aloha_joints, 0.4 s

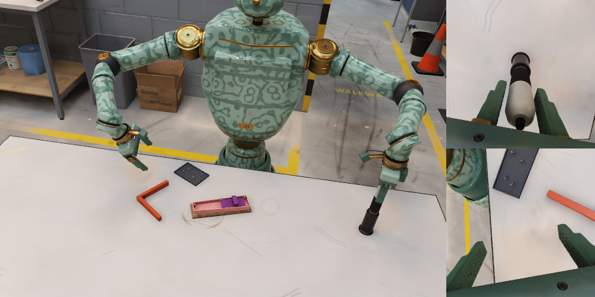R joints 60 70 -67 98 140 -105 -37, 379 -334 865, -34 41 -85, 94 13 -31, 98. L joints 74 70 -66 92 118 -111 -49, 480 454 928, 0 0 -100, -97 26 0, 39. Torso joints 300. Base. Camera 1409 75 1739, -79 -10 -61, -16 99 5
[1.288, 1.225, -1.143, 1.614, 2.057, -1.939, -0.849, 0.36, 1.054, 1.214, -1.167, 1.716, 2.449, -1.841, -0.638, 0.89, 0.300, 0.000, 0.000, 0.000]

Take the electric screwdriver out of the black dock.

[1.291, 1.222, -1.144, 1.609, 2.059, -1.943, -0.849, 0.00, 1.053, 1.214, -1.167, 1.716, 2.449, -1.841, -0.638, 0.89, 0.300, 0.000, 0.000, 0.000]
